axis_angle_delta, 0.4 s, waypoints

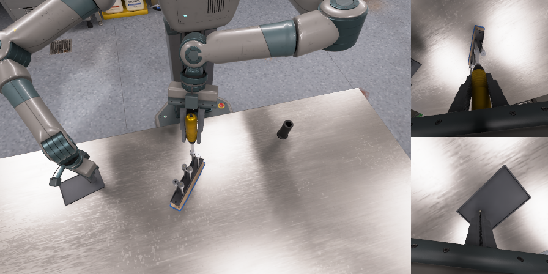R 499 -524 15, 0 0 -100, -59 -81 0, 2. L 556 -146 272, 39 -14 -91, 34 94 0, 33. Camera 922 -217 922, -48 15 -87, 25 97 3

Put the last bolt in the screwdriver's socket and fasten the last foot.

right position: 0.0 0.0 0.0; gripper: 0.0
left position: 0.0 0.1 -0.5; rotation: 0.94 -0.33 -0.03 0.2; gripper: 0.0
